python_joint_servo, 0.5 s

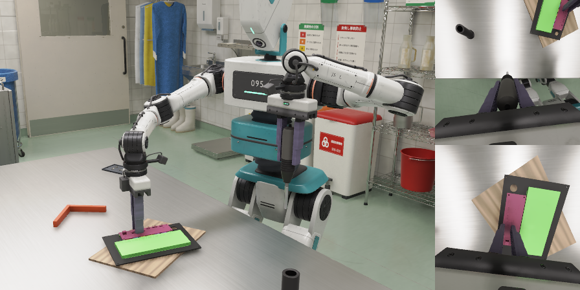R joints 75 7 -78 42 72 -85 -118, 608 -109 796, 0 0 -100, 47 88 0, 17. L joints 100 58 -78 113 103 -106 50, 399 262 1029, 0 0 -100, -14 -99 0, 38. Torso joints 339. Base. Camera 1488 824 1400, -78 -57 -27, -60 80 1
right.servo_j([1.301, 0.127, -1.360, 0.740, 1.263, -1.488, -2.054])
right.gripper.move(0.017)
left.servo_j([1.738, 1.008, -1.357, 1.970, 1.797, -1.856, 0.868])
left.gripper.move(0.038)
torso.move(0.339)
base.move(0.000, 0.000, 0.000)

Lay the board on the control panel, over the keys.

right.servo_j([1.293, 0.121, -1.361, 0.724, 1.259, -1.477, -2.063])
right.gripper.move(0.009)
left.servo_j([1.741, 1.006, -1.356, 1.968, 1.799, -1.859, 0.868])
left.gripper.move(0.028)
